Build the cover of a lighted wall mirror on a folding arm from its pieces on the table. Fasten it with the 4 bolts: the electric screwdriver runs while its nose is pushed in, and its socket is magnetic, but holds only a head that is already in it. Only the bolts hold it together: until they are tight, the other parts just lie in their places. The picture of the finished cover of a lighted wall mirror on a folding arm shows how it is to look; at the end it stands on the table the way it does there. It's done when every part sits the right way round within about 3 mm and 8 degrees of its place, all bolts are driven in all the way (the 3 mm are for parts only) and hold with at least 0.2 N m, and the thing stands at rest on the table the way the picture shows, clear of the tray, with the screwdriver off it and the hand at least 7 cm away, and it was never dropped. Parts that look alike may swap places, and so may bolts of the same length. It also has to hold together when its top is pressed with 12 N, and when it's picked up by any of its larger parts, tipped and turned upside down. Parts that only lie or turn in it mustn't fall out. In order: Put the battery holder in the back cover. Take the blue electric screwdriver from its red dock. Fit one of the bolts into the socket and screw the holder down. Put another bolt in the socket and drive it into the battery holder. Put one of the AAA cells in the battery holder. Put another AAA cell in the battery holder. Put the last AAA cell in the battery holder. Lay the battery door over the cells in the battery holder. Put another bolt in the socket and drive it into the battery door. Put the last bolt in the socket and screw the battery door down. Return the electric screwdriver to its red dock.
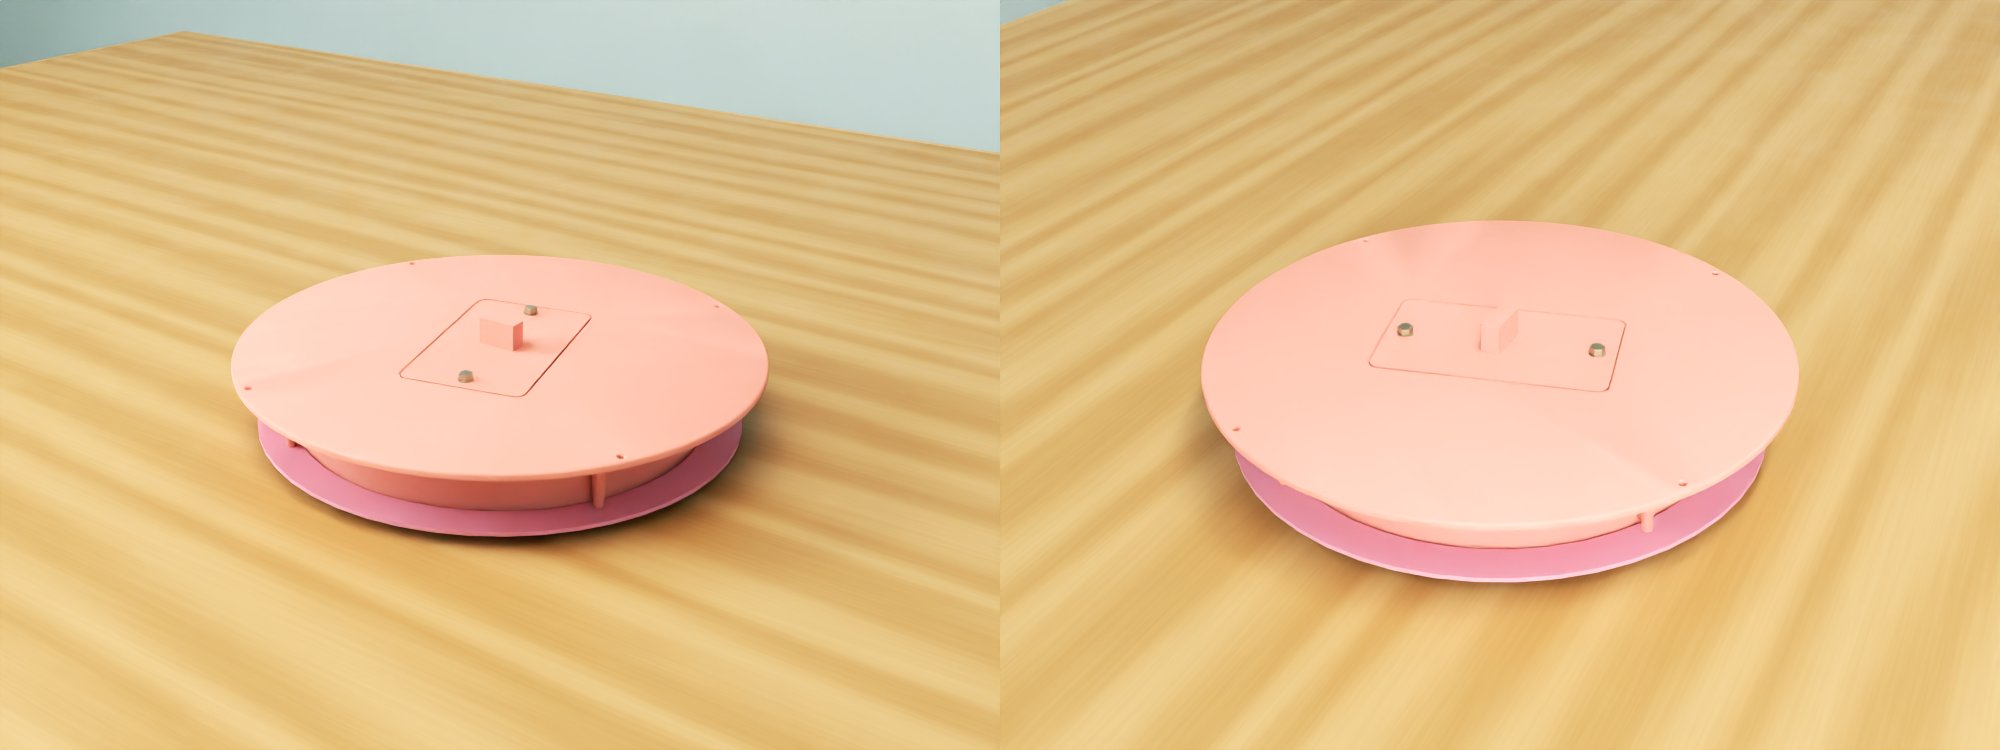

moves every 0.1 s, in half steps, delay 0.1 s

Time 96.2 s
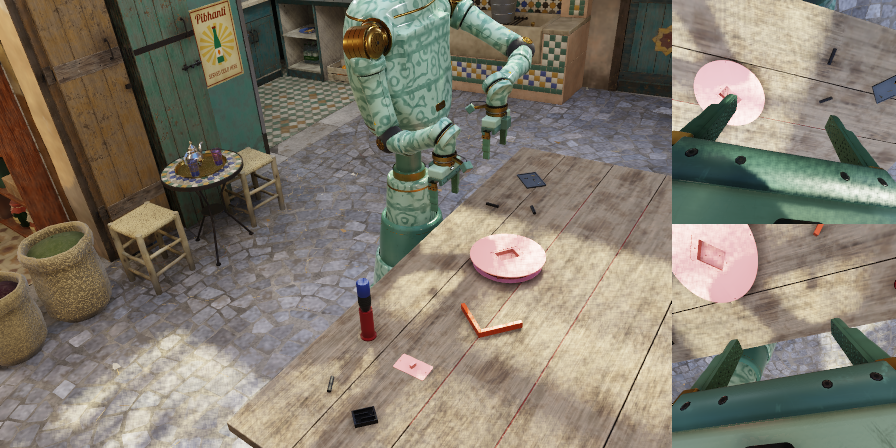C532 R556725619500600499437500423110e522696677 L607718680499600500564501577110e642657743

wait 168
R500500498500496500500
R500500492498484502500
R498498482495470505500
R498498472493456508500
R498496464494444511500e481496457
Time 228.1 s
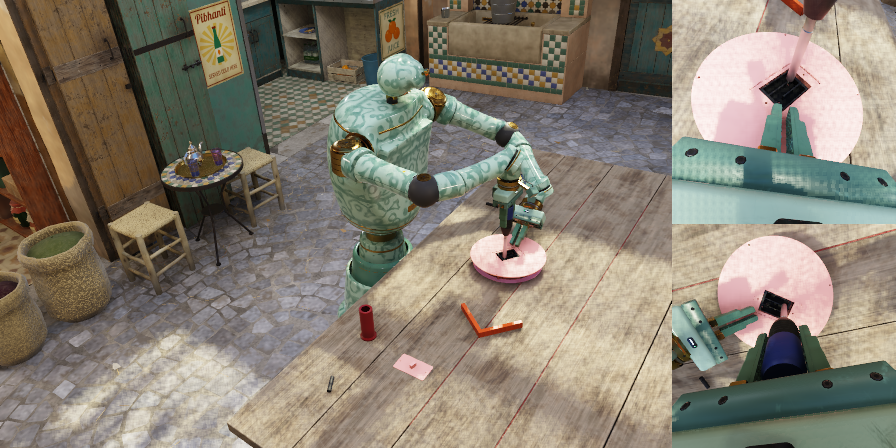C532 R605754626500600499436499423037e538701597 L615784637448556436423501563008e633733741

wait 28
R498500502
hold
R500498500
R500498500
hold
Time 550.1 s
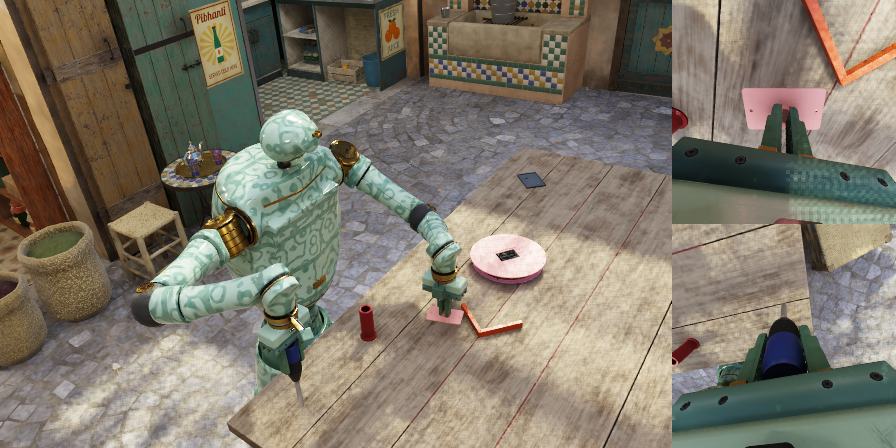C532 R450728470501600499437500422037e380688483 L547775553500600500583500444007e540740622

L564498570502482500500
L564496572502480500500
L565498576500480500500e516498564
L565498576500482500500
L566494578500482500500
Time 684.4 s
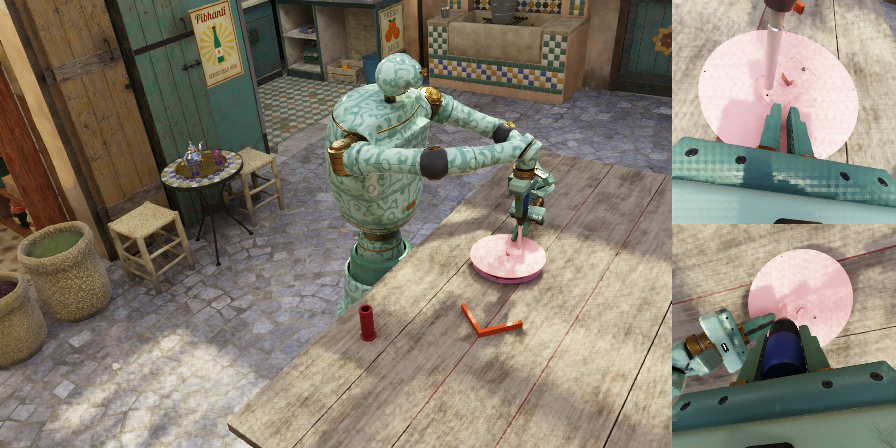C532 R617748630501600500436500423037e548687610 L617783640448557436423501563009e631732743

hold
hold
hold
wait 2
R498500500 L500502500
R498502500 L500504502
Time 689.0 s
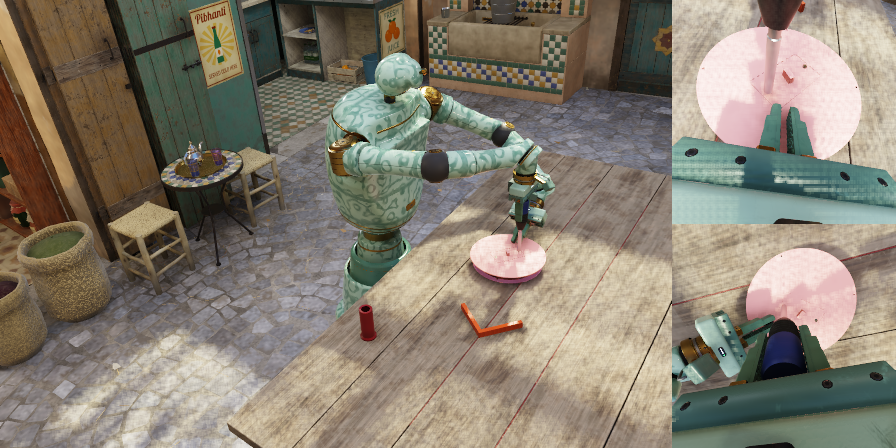C532 R617753630500600499436500423037e548690611 L617784640448557436423501563009e630733742

hold
R500510500
hold
hold
hold
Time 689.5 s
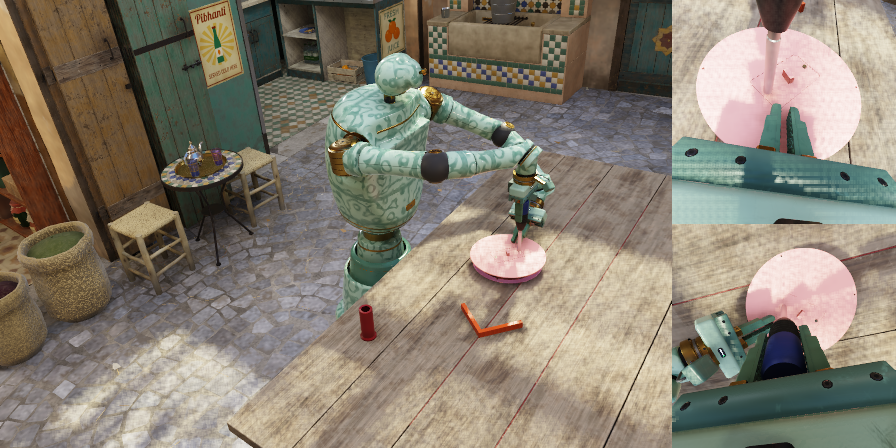C532 R617753630500600499436500423037e548690611 L617784640448557436423501563009e630733742

R500510498
hold
hold
hold
R500510500
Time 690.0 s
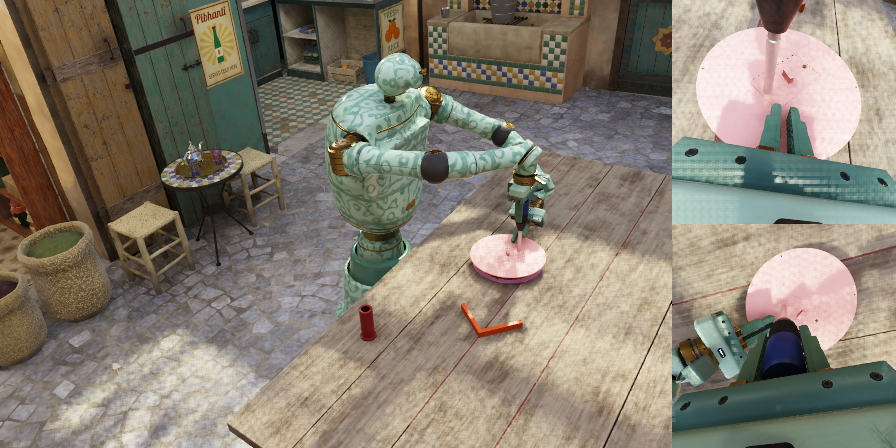C532 R617753630500600500436500423037e548690610 L617784640448557436423501563009e630733742

hold
hold
R500510498
hold
R500512498
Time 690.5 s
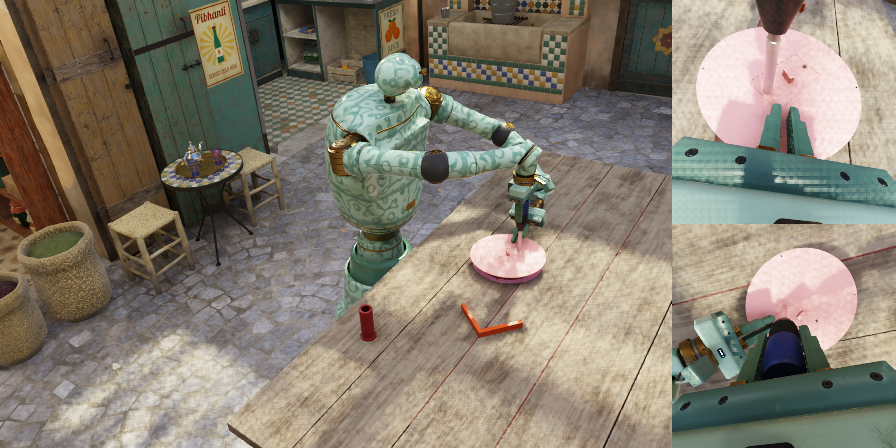C532 R617754630500600499436500423037e548691611 L617784640448557436423501563009e630733742

hold
R500510500
hold
hold
R500510498
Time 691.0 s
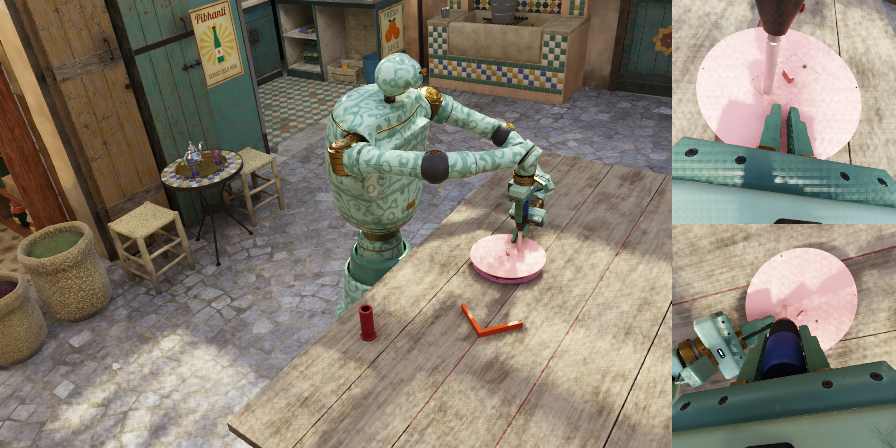C532 R617754630500600499436500423037e549691611 L617784640448557436423501563009e630733742

hold
R500510498
hold
R500512500
hold
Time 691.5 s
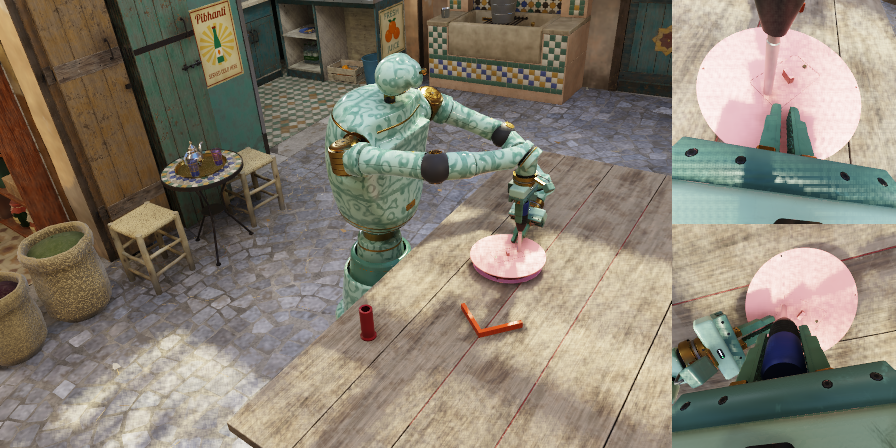C532 R617754630500600500436500423037e548691610 L617784640448557436423501563009e630733742

hold
R500510498
hold
hold
R498512498
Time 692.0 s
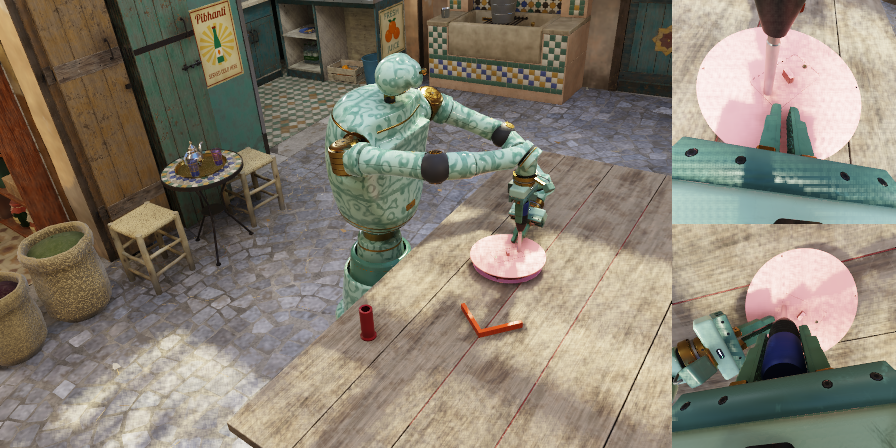C532 R617754630500600499437500422037e548691611 L617784640448557436423501563009e630733742

hold
hold
hold
hold
hold
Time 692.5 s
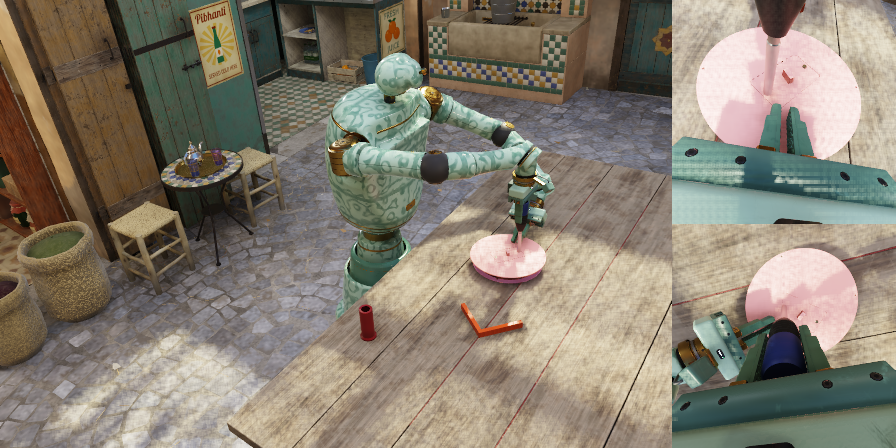C532 R617754630501600499436500423037e548691610 L617784640448557436423501563009e630733742

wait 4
Re499556494
hold
R500510498
hold
R498506500
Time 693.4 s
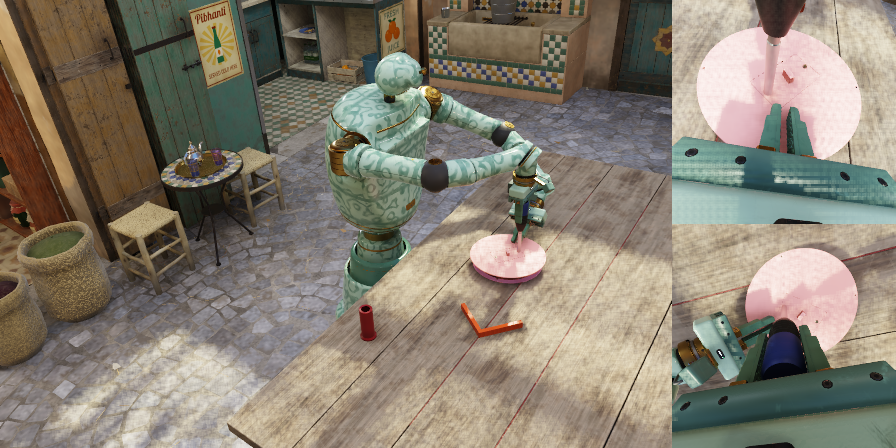C532 R617754630501600499436500423037e548697610 L617784640448557436423501563009e630733742

R498504498 L500502500
R498500498
R498498500
R498496500
R498492500
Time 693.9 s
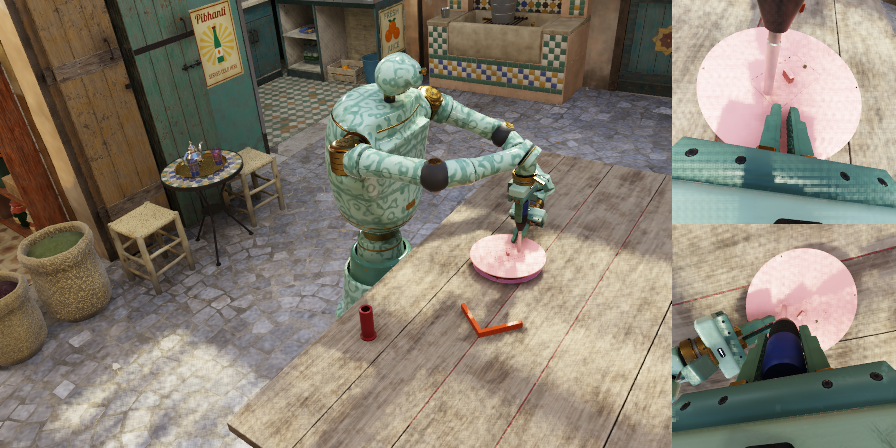C532 R617753630501600499436500423037e548697609 L617784640448556436423501563009e630733742

R498486500
R500476500
R500470500
R500476500
R498482500
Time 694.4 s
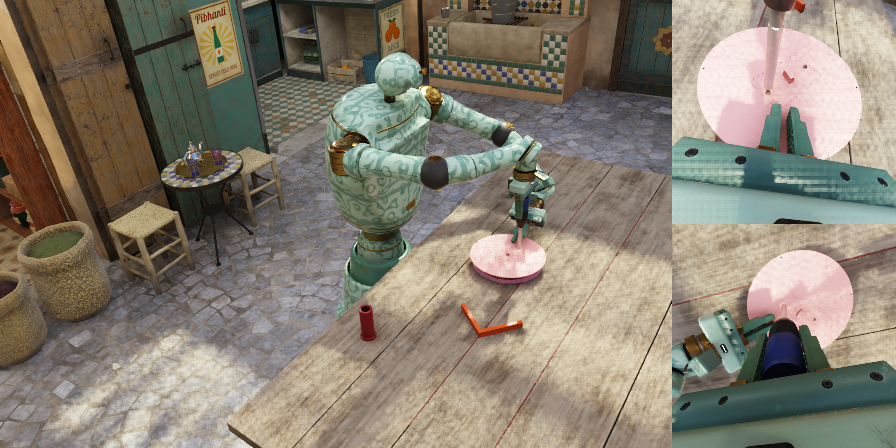C532 R617749630501600499436499423037e548694609 L617784640448556436423501563009e630733742

R498488500
hold
hold
hold
hold
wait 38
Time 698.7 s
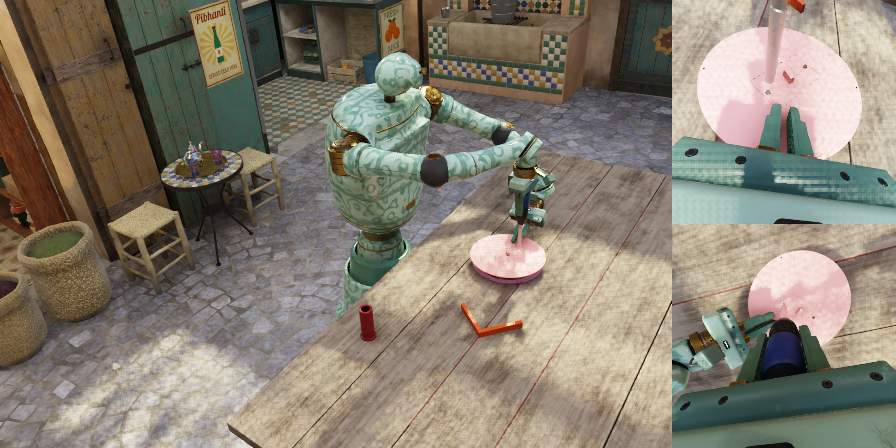C532 R617747630500600499436499423037e548693609 L617784640448556436423501563009e630733742

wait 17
R500496500 L498500500
R500490502 L498494500
R498482502 L500486502
R492470500 L501470506502504498500
R486458493 L501456512505510495500
R477442487 L505440522509520492500
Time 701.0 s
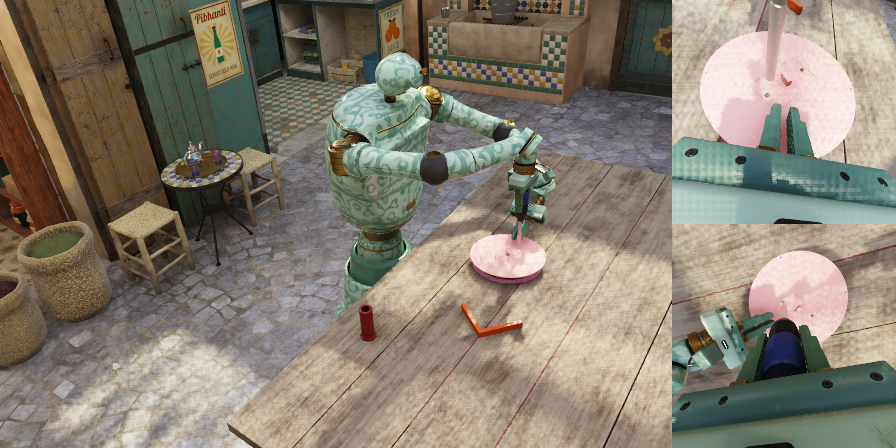C532 R616743629501600499436499423037e547691609 L617780641447558438424501565009e631731743

R465436479 L509430531512530487500
R453442473 L512426538515536483500
R440452468 L516426546515538483500
R425466463 L520432555514542481500
R416478460 L524440566513544477500
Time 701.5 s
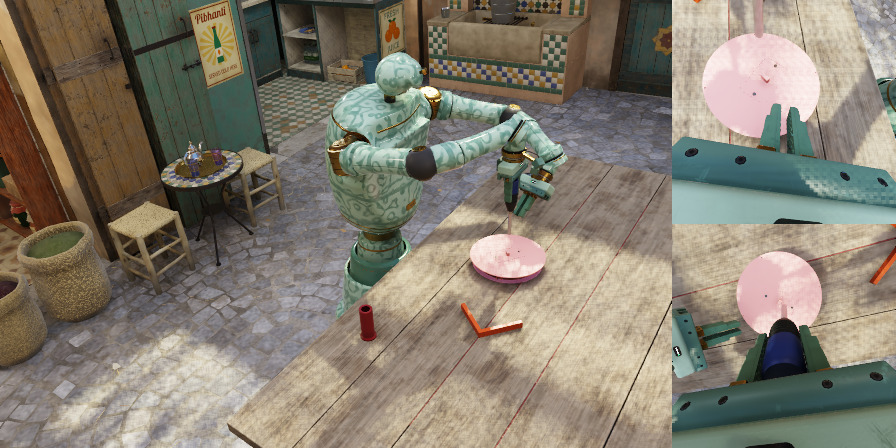C532 R605729622501600499437500423037e538682601 L621761650442571461446502584009e636717741

R415490457 L530454573512544477500
R417498454 L533466581510542478500
R417500454 L539472590509542476500
R415498455 L542474593507544474500
R412498453 L544476591505544474500
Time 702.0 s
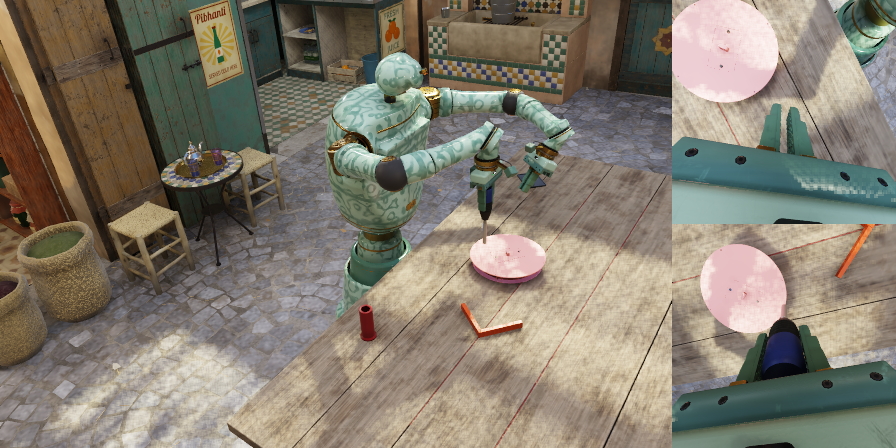C532 R582728610501600499436500423037e517680587 L630751672450586490483502598009e639704746

R414498453 L545478589503542475500
R417500454e413516477 L549478588499544474500
R415500457 L552478589499544474500
R413500455 L551478587497542474500
R412498451 L551474585495542477500
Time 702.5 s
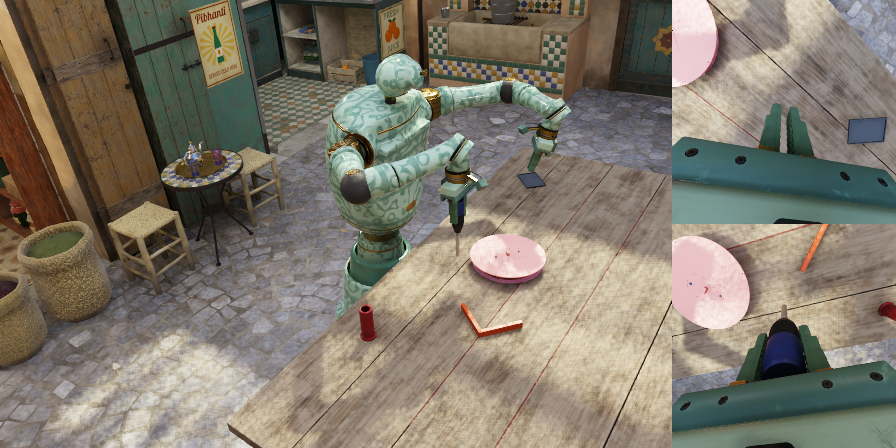C532 R560728597501600499437500423037e492683580 L643745695472596505522502597009e639698760

R414498453 L549476588493544477500
R419496454 L548478584491544475500
R416494452 L540480575490538480500
R410496451 L531484561490530484500
R406500450 L521488541494522489500
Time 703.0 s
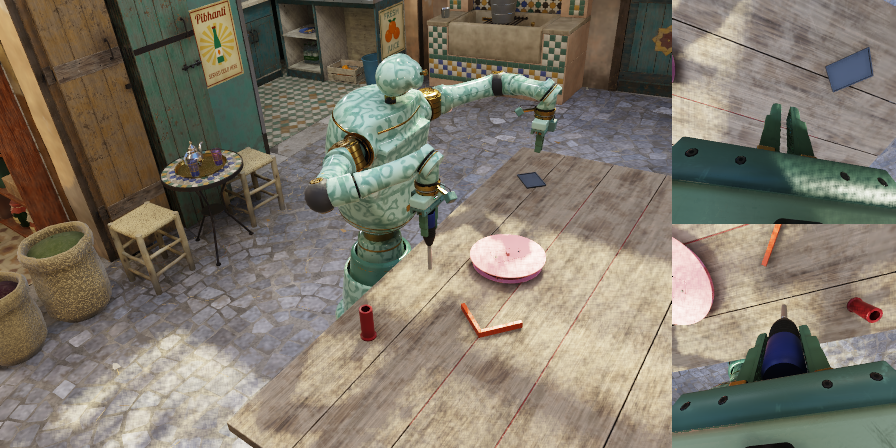C532 R537728584501600499436500423037e468687581 L656739717494600502557501582009e633698780

R407502448 L513492524496514493500
R414502451 L506496511
R419500454
R419498454
R416496452
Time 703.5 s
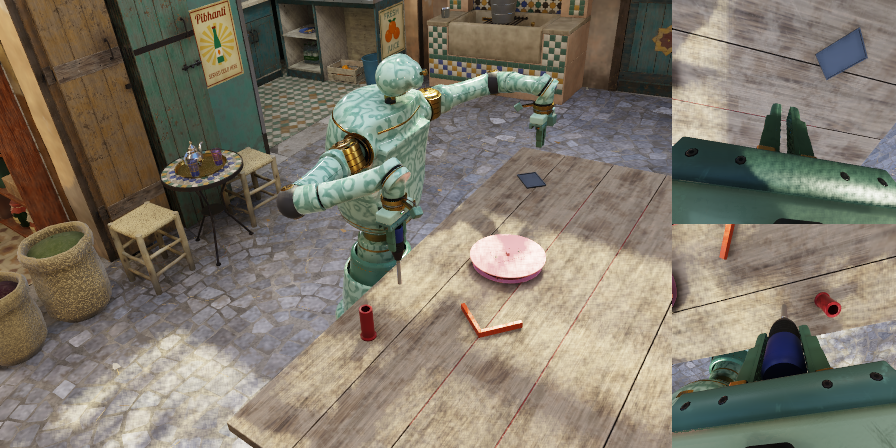C532 R514728571501600499436500423037e448694588 L658738721499600500564501577009e631698787

R419494456
R424494459
R433498465
R445500471
R463502481
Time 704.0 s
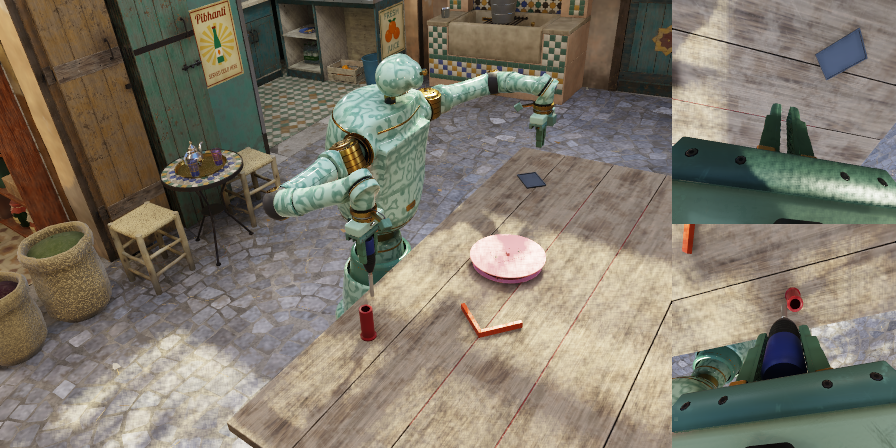C532 R494728560501600499436500423037e437698595 L658738721499600500564501577009e631698787

R480504490
R491504496
R498502500
R500500502
hold
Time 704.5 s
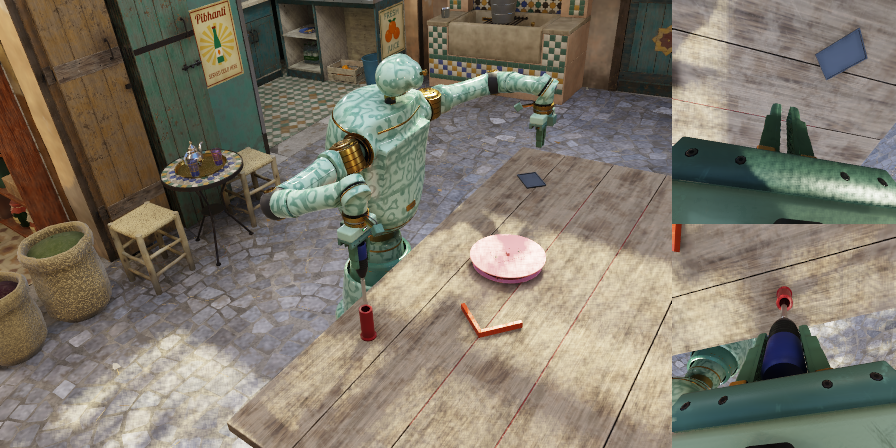C532 R490729558500600499436499423037e434699597 L658738721499600500564501577009e631698787

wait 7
R498498500
R498502500
R498508500
R498518502
R498528502
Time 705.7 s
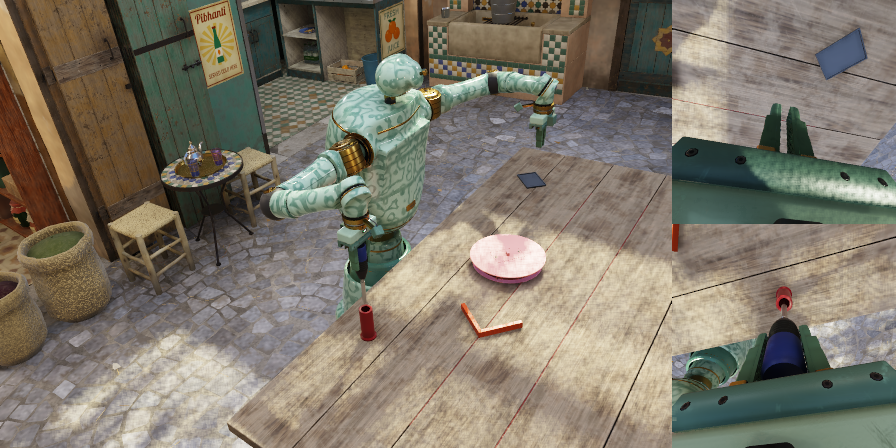C532 R490731558500600499436499423037e434700597 L658738721499600500564501577009e631698787

R498540502
R500550502
R500554502
R500554502
R500554502
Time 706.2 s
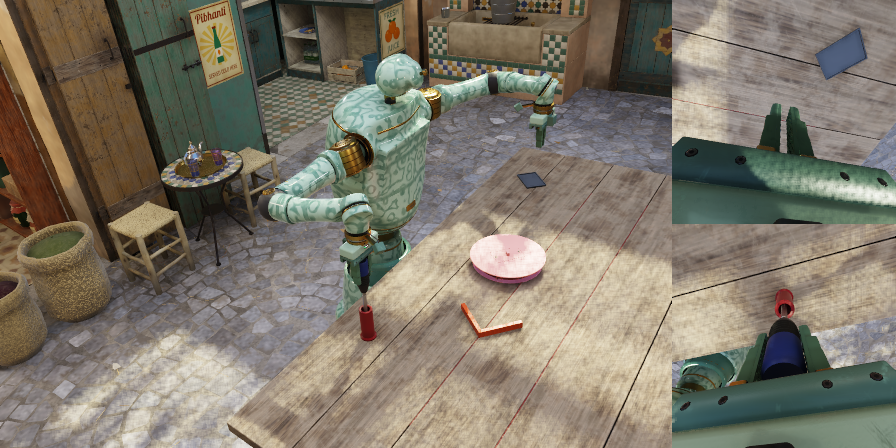C532 R490744558500600499436499423037e432701599 L658738721499600500564501577009e631698787

R500550502
R498542502
R498534500e498510502
R500524500
R500514500
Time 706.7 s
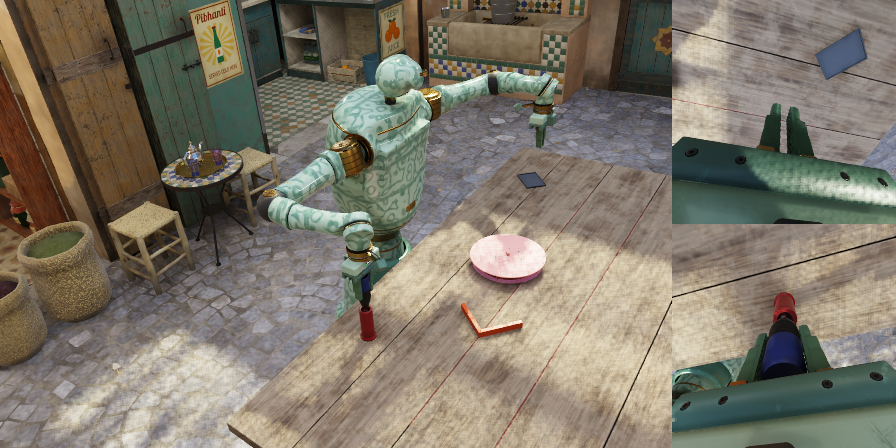C532 R490757558500600499436499423037e431703600 L658738721499600500564501577009e631698786

R500506500
R500502500
hold
hold
hold
hold
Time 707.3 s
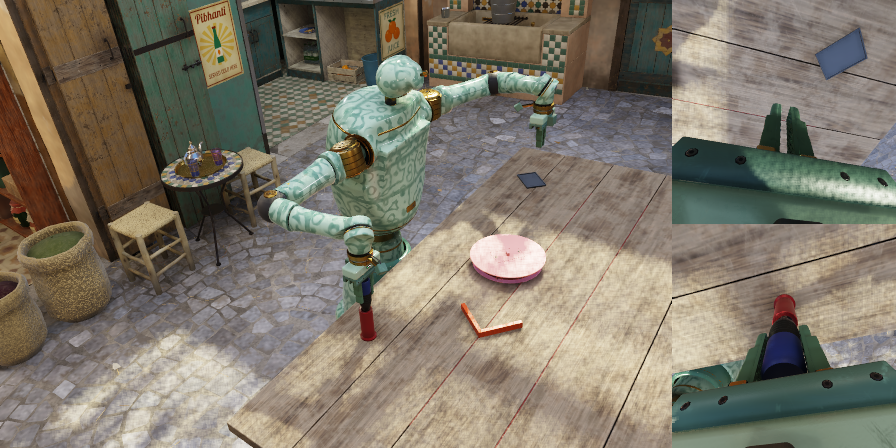C532 R490759558500600499436499423037e431703600 L658738721499600500564501577009e631699786

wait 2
R498498500
R496500501
R496504501
R498506500
R500506500
R500504502
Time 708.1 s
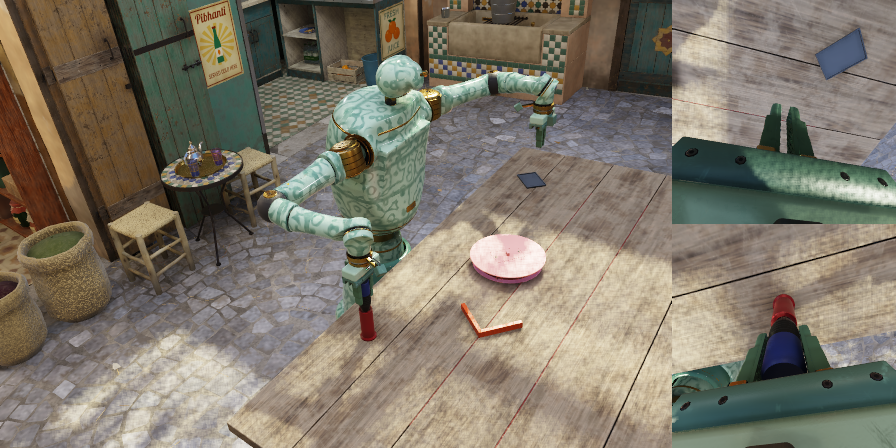C532 R490761558500600499436499423037e431703600 L658738721499600500564501577009e631699786

R498504502
R498506502
R498508502
R500498500
hold
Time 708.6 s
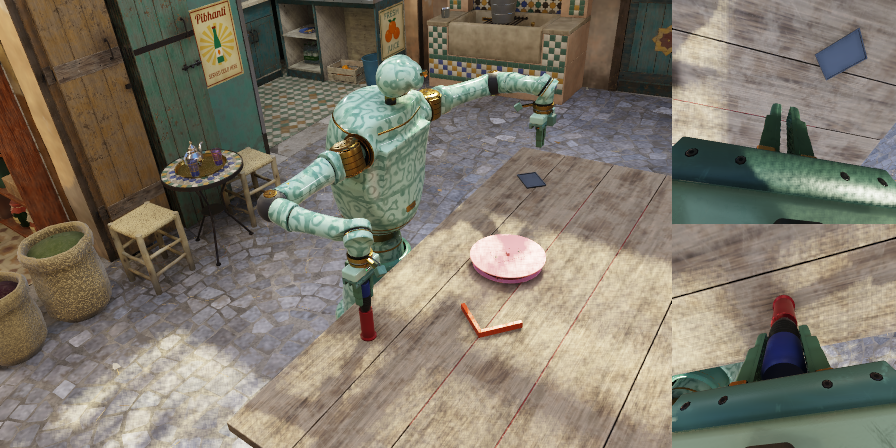C532 R490761558501600498436499423037e431703600 L658738721499600500564501577009e631699786

hold
R498498502
hold
hold
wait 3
R498500502502500500533
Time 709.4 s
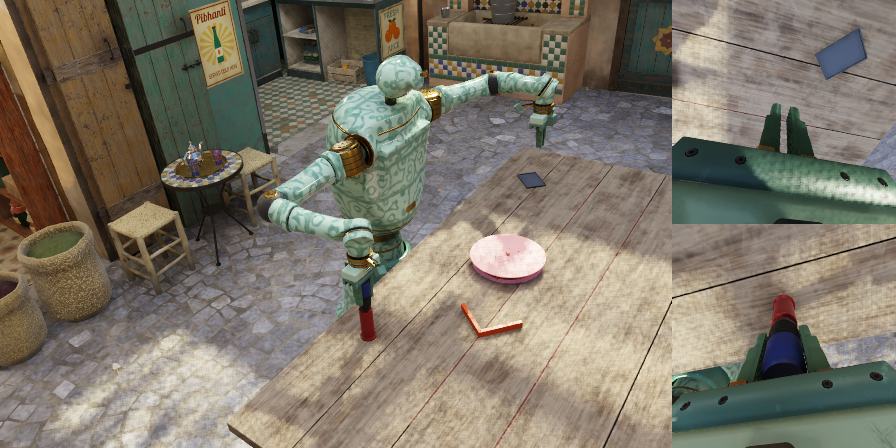C532 R490761558501600499436499423037e431703600 L658738721499600500564501577009e631699786

hold
hold
hold
R500498500
R500496500
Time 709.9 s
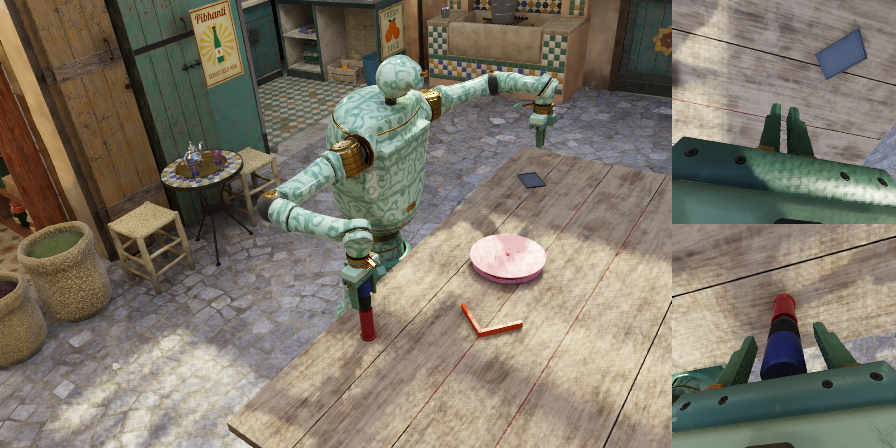C532 R489761558501600499436500423070e431703600 L658738721499600500564501577009e631699786

R500488500
R500480500
R498468500
R498452500
R498444502
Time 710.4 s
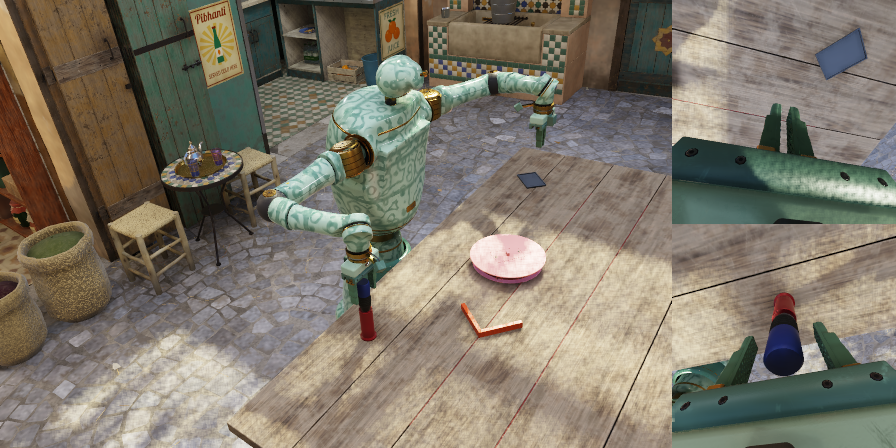C532 R489756558501600499436500423070e431703600 L658738721499600500564501577009e631699786

R499442504
R493442508
R484442512
R475446518
R468456521e485504517
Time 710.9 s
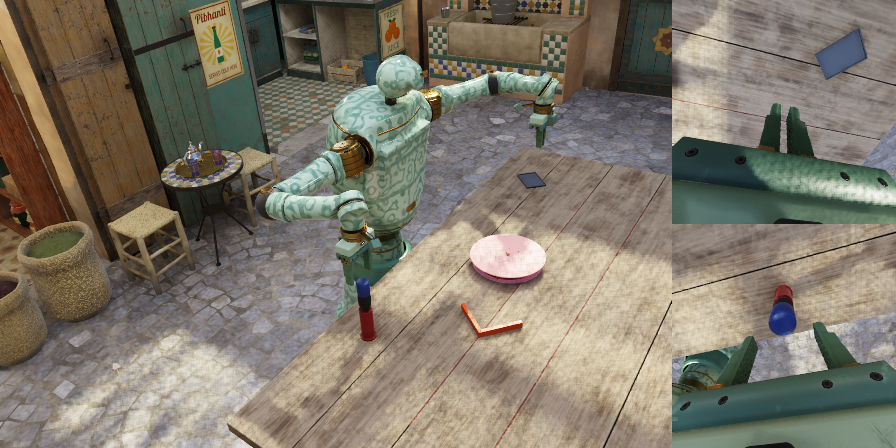C532 R487740560501600499437500423070e430701601 L658738721499600500564501577009e631699786

R472466520
R481476516
R488486511
hold
R498500500
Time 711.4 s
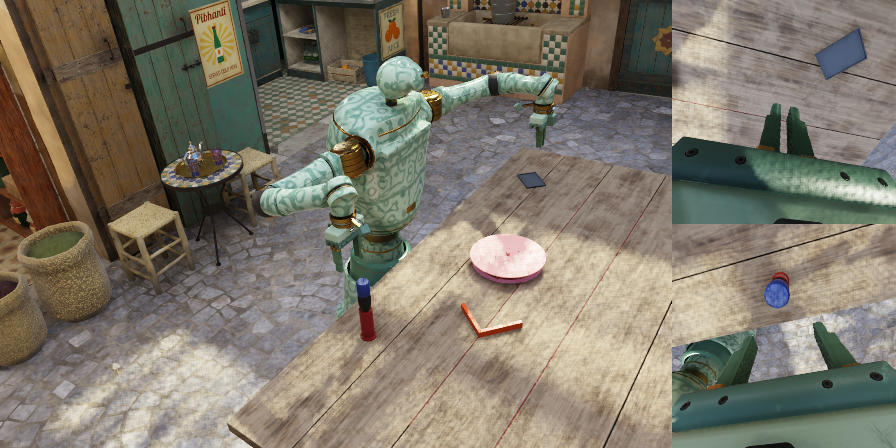C532 R482733564501600499436500423070e427702605 L658738721499600500564501577009e631699786

hold
hold
hold
hold
hold
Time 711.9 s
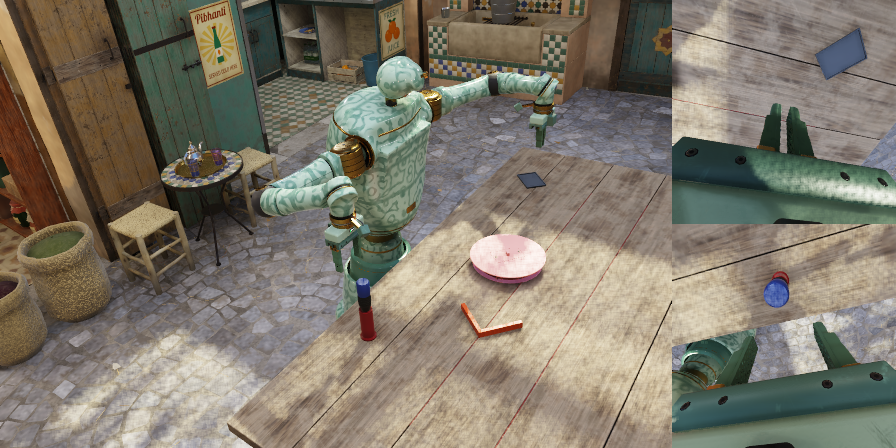C532 R482733564501600499436500423070e427701605 L658738721499600500564501577009e631699786

hold
hold
hold
hold
hold
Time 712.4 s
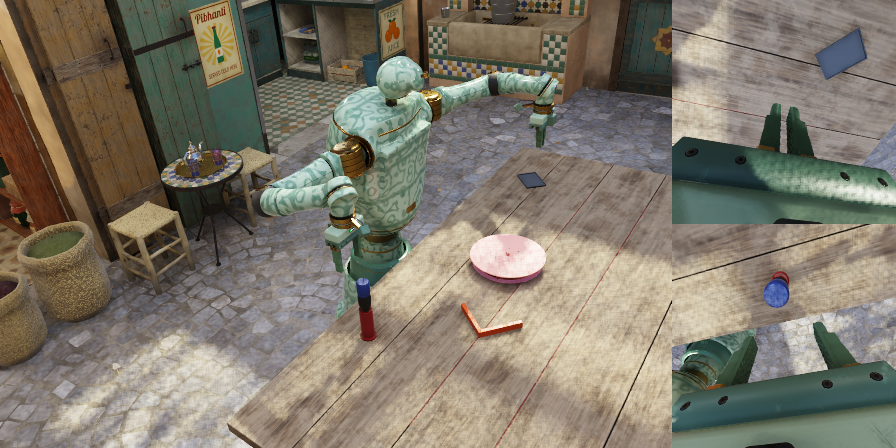C532 R482733564501600499436500423070e427701605 L658738721499600500564501577009e631699786

done
